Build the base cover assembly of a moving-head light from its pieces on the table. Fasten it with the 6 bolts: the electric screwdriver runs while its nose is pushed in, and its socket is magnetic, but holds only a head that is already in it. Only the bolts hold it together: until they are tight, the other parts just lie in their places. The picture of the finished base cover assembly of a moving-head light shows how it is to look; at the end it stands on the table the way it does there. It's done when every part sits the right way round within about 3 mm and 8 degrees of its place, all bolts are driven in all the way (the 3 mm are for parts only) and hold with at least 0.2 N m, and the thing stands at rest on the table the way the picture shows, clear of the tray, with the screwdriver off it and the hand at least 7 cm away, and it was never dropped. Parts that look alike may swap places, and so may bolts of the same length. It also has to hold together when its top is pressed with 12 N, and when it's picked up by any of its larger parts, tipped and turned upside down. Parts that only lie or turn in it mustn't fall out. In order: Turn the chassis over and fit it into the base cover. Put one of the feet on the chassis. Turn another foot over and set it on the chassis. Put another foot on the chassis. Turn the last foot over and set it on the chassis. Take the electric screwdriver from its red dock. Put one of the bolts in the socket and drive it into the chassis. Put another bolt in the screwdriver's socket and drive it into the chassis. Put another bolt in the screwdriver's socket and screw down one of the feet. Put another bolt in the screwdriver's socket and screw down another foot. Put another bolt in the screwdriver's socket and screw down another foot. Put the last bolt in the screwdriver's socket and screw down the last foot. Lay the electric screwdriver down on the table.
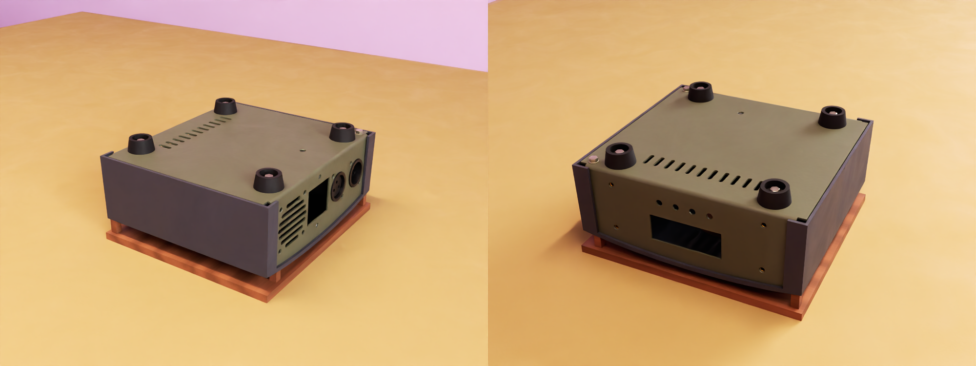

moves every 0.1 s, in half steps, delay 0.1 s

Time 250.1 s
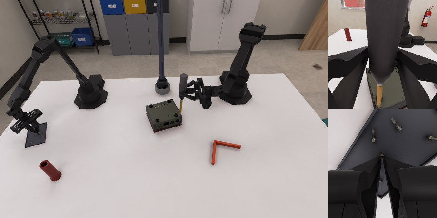C546 R324702401505600498449501414003 L520641414401508492492502600034

hold
R497500495498500501507
hold
hold
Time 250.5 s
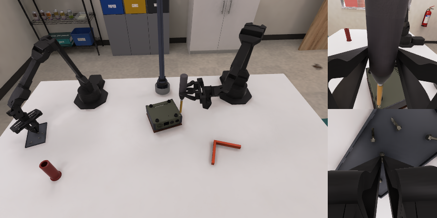C546 R324702400505600498449501414002 L520641414401508492492502600034

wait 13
R498480492495500503500
R500456488493498504500 L501478497499498505500
R516438488491496501500 L501476497
R539424491489494497500
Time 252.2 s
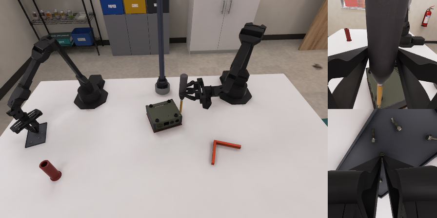C546 R325701401506600498449501414002 L520641414401508492492502600034

R569422487483490491500
R601430487481486483500
R629436487480484477500
R643440486480482474500
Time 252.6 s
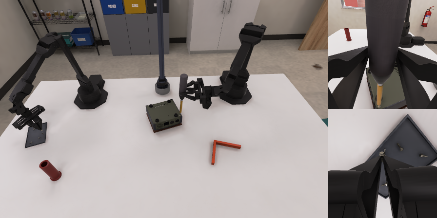C546 R335693400513599493454500411002 L520641414401508492492502600034

R650442487479480473500
R651446488479480473500
R652446490481480472500
R653446492482480469500
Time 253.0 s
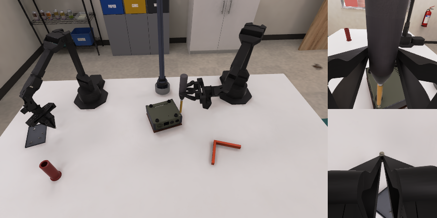C546 R357688398529595488462499407002 L520641414401508492492502600034

R655448495482480469500
R655450495484480468500
R656452497484480468500
R655454495485480467500
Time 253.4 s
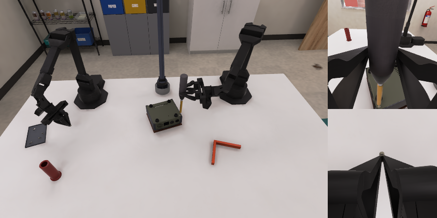C546 R380682397546588485471499404002 L520641414401508492492502600034

R656460497487480466500
R655468495491482466500
R653466492491482466500
R652464487491482466500
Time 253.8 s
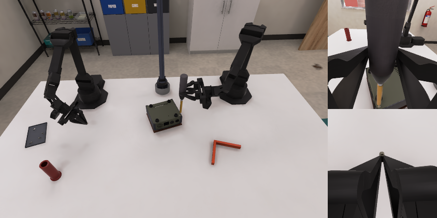C546 R404677397562577487481499402002 L520641414401508492492502600034

R652466487493482465500
R651466486493484465500
R651468486495484464500
R651470486496484465500
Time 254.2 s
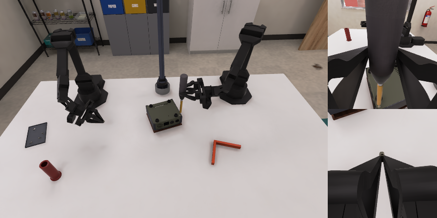C546 R426673396576564492490499400002 L520641414401508492492502600034

R651472486498484464500
R652472487498484464500
R655472488499484463500 L498468497495498507500
R658470489501482462500 L496458493
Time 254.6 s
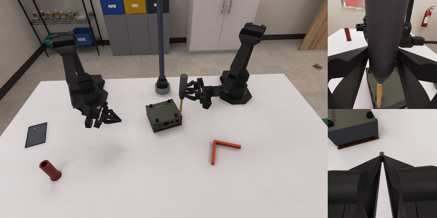C546 R448670395587549499499500400002 L520641414401508492492502600034

R659472491503482461500 L489438485
R658472493503482461500 L480416474495496507500
R656474494504484463500 L470392457495496507500
R654474494506484462500 L464372442495492507500
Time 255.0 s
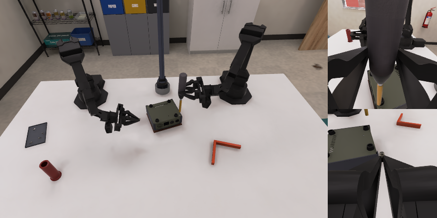C546 R472667393594532508508501400002 L519637412401508491491501600035

R652474495507484464500 L459364429497490506500
R652474495508484463500 L457372423497488506500
R644474497508484465500 L466396430497490506500
R632472499509486467500 L476424442
